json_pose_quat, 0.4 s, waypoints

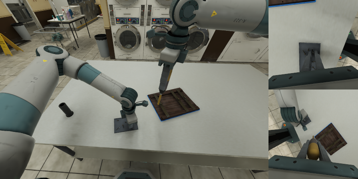R 474 -110 319, 0 0 -100, 87 -49 0, 35. L 424 46 19, 0 0 -100, -92 -39 0, 14. Base. Camera 138 4 607, 72 4 -70, 5 -100 0
{"right": {"position": [0.474, -0.110, 0.319], "rotation": [0.002, -0.862, -0.506, 0.001], "gripper": 0.035}, "left": {"position": [0.424, 0.046, 0.019], "rotation": [0.001, -0.832, 0.554, 0.001], "gripper": 0.014}, "base": [0.000, 0.000, 0.000]}

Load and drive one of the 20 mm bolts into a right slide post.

{"right": {"position": [0.473, -0.110, 0.320], "gripper": 0.025}, "left": {"position": [0.424, 0.046, 0.014], "rotation": [0.000, -0.832, 0.554, 0.000], "gripper": 0.009}}
